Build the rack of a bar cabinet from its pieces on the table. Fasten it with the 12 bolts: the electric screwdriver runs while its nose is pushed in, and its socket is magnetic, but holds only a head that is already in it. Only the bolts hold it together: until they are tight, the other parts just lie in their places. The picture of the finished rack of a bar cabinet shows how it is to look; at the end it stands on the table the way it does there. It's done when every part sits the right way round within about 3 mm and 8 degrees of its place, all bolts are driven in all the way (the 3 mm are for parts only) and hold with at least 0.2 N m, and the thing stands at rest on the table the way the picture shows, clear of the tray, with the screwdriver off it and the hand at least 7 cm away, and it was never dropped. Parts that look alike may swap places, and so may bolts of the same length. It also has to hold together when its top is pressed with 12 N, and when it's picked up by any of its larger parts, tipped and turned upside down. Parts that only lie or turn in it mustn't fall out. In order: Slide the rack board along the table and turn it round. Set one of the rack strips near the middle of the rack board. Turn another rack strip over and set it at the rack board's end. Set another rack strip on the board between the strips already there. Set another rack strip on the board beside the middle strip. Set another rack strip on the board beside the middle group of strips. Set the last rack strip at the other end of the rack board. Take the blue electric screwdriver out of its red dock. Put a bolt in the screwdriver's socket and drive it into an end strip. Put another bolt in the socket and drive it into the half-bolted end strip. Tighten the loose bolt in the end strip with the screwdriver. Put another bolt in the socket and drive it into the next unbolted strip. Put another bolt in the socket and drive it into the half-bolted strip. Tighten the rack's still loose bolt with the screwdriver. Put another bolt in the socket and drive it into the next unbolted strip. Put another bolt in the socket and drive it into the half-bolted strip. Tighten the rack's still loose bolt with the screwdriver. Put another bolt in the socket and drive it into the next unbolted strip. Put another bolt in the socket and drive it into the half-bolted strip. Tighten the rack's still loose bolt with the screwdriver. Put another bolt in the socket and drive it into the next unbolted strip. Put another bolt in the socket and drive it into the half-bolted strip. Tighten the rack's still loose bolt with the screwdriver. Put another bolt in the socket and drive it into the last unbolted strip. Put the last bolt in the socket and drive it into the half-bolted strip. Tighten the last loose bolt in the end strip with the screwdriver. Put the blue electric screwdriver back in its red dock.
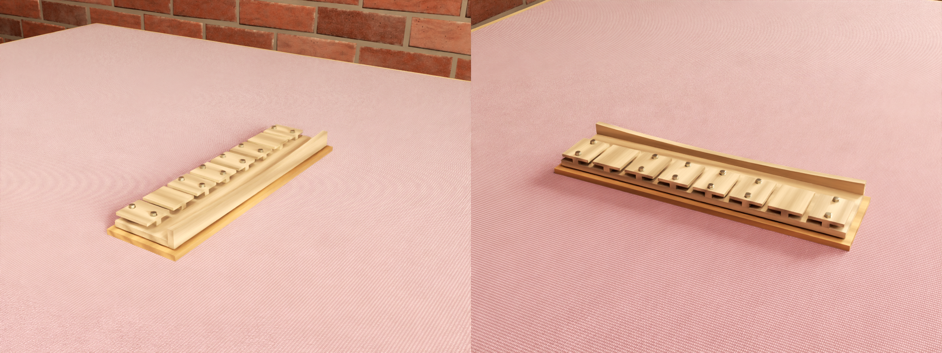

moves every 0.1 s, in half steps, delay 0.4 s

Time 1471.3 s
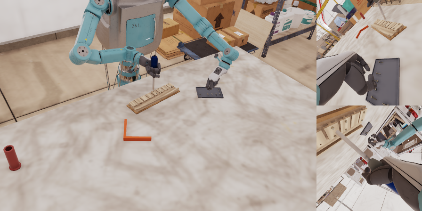C540 R514721579526504404596501526000t537563603i519534573m506533572e417699585 L594753598500600500567501574005t518468606i518439608m507456574e583697677

hold
hold
hold
hold
Rm499511485
hold
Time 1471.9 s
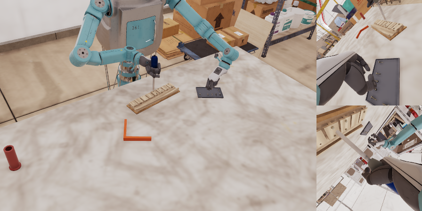C540 R514721579526504404597501526000t537563603i519534573m506533572e417701584 L594753598499600499567501574005t518468606i518439608m507456574e584700678

hold
Rm500511485
hold
hold
hold
R500498500
hold
Rm501511485
hold
hold
hold
Ri503512483
hold
hold
hold
hold
hold
Rm500511484
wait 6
Rm499511485
hold
hold
hold
hold
Rm500511485
